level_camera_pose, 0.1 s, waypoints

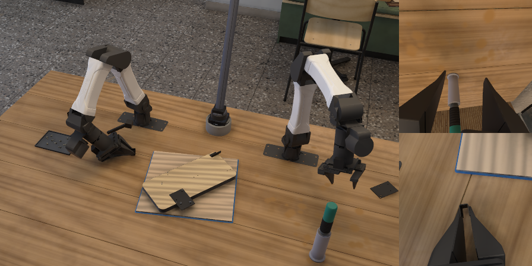R -235 1126 1235, 57 81 12, 20 0 -98, 13. L 448 997 960, 2 95 -32, 85 -19 -49, 63. Camera 1150, 1 64 77, 100 -1 0
R441782559557581512520500402013 L612749490502595468585481451063

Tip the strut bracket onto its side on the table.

R441782559557581512520500402003 L620751492506595470580477445063
